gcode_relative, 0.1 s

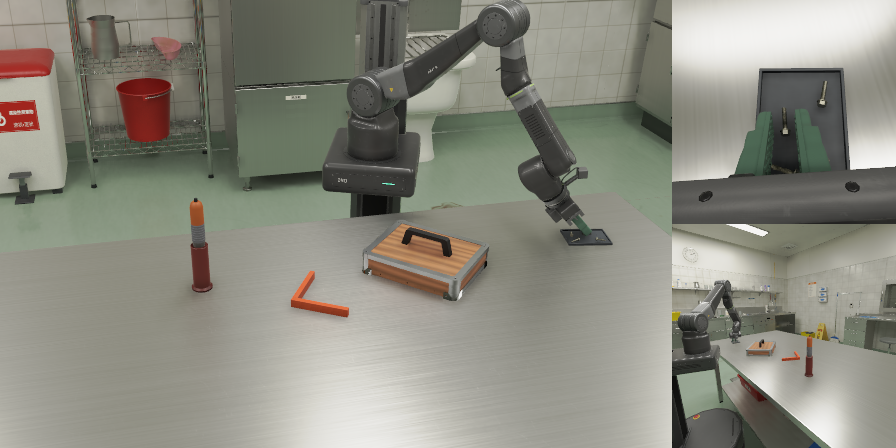R 258 580 23, -19 65 -73, 96 28 0, 17. Base. Camera 2184 189 1005, -88 -12 -47, -14 99 1

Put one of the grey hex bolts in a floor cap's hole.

G91 G1 X0.2 Y0.2 Z-0.6
